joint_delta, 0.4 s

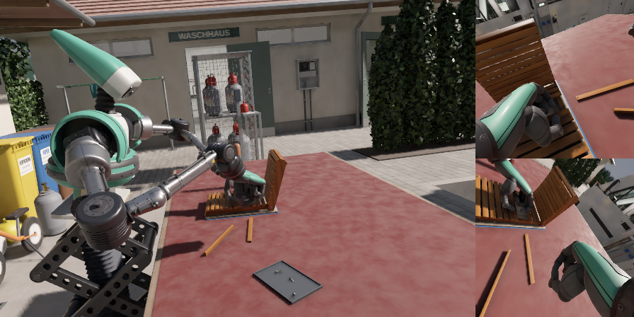R joints 35 62 -22 119 70 -68 -2, 489 -223 113, 1 0 -100, 78 63 1, 0, tips 18 41 106, 20 49 107, 7 45 63, -10 43 56, -22 42 51. L joints 87 46 -98 118 37 -49 92, 488 13 45, -4 -38 -92, -99 12 0, 7, tips 17 -31 106, 18 -63 108, 6 -43 74, -10 -41 66, -21 -39 60. Torso joints 197. Base. Camera 359 -1144 481, 12 97 -22, 99 -14 -9

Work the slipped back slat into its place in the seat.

Rt501503498i500497499m500499501r500500500l500500500 L490497498493488506503501t500500500i500500500m500500500r500500500l500500500 B500500500
